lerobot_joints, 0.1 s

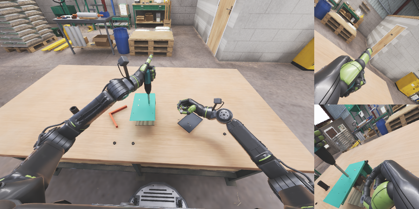R joints 22 41 -29 99 100 -38 23, 493 -91 916, -13 94 -31, 99 14 0, 0, tips 18 40 106, 19 50 107, 7 44 67, -10 42 60, -22 40 54. L joints 49 32 -46 111 23 -41 120, 571 0 1096, 30 -94 -13, -95 -31 1, 0, tips 65 -96 80, 23 -35 66, 5 -34 70, -11 -34 72, -28 -40 76. Torso joints 398. Base. Head 2 47. Camera 103 2 1367, 68 2 -73, 3 -100 0
{"right_j1.pos": 22.3, "right_j2.pos": 40.8, "right_j3.pos": -29.3, "right_j4.pos": 99.2, "right_j5.pos": 99.7, "right_j6.pos": -38.2, "right_j7.pos": 23.2, "right_grip.pos": 0, "right_thumb_x.pos": 18.1, "right_thumb_y.pos": 39.8, "right_thumb_z.pos": 106.1, "right_index_x.pos": 19.4, "right_index_y.pos": 50.1, "right_index_z.pos": 107.1, "right_middle_x.pos": 6.6, "right_middle_y.pos": 44.1, "right_middle_z.pos": 66.7, "right_ring_x.pos": -9.7, "right_ring_y.pos": 41.8, "right_ring_z.pos": 59.6, "right_little_x.pos": -21.5, "right_little_y.pos": 40.4, "right_little_z.pos": 53.8, "left_j1.pos": 48.9, "left_j2.pos": 31.6, "left_j3.pos": -46.3, "left_j4.pos": 111.4, "left_j5.pos": 22.9, "left_j6.pos": -41.0, "left_j7.pos": 120.0, "left_grip.pos": 0, "left_thumb_x.pos": 64.8, "left_thumb_y.pos": -95.6, "left_thumb_z.pos": 79.6, "left_index_x.pos": 22.5, "left_index_y.pos": -35.3, "left_index_z.pos": 65.9, "left_middle_x.pos": 5.1, "left_middle_y.pos": -34.2, "left_middle_z.pos": 70.2, "left_ring_x.pos": -11.0, "left_ring_y.pos": -34.2, "left_ring_z.pos": 72.0, "left_little_x.pos": -27.9, "left_little_y.pos": -40.0, "left_little_z.pos": 76.1, "t1.pos": 398.3, "forward.pos": 0.0, "left.pos": 0.0, "turn_left.pos": 0.0, "pan.pos": 1.9, "tilt.pos": 46.9}

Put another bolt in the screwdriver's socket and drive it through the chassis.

{"right_j1.pos": 22.2, "right_j2.pos": 40.8, "right_j3.pos": -29.4, "right_j4.pos": 99.2, "right_j5.pos": 99.7, "right_j6.pos": -38.1, "right_j7.pos": 23.2, "right_grip.pos": 0, "right_thumb_x.pos": 18.2, "right_thumb_y.pos": 41.8, "right_thumb_z.pos": 105.1, "right_index_x.pos": 20.1, "right_index_y.pos": 48.9, "right_index_z.pos": 106.4, "right_middle_x.pos": 6.5, "right_middle_y.pos": 44.1, "right_middle_z.pos": 66.8, "right_ring_x.pos": -9.7, "right_ring_y.pos": 41.8, "right_ring_z.pos": 59.7, "right_little_x.pos": -20.7, "right_little_y.pos": 39.8, "right_little_z.pos": 53.0, "left_j1.pos": 49.1, "left_j2.pos": 31.7, "left_j3.pos": -46.5, "left_j4.pos": 111.6, "left_j5.pos": 23.1, "left_j6.pos": -41.5, "left_j7.pos": 119.8, "left_grip.pos": 0, "left_thumb_x.pos": 64.6, "left_thumb_y.pos": -95.8, "left_thumb_z.pos": 79.5, "left_index_x.pos": 22.4, "left_index_y.pos": -36.7, "left_index_z.pos": 61.5, "left_middle_x.pos": 5.0, "left_middle_y.pos": -36.6, "left_middle_z.pos": 64.2, "left_ring_x.pos": -11.3, "left_ring_y.pos": -35.4, "left_ring_z.pos": 67.3, "left_little_x.pos": -27.9, "left_little_y.pos": -39.7, "left_little_z.pos": 74.0, "t1.pos": 398.4, "forward.pos": 0.0, "left.pos": 0.1, "turn_left.pos": 0.0, "pan.pos": 2.0, "tilt.pos": 46.9}
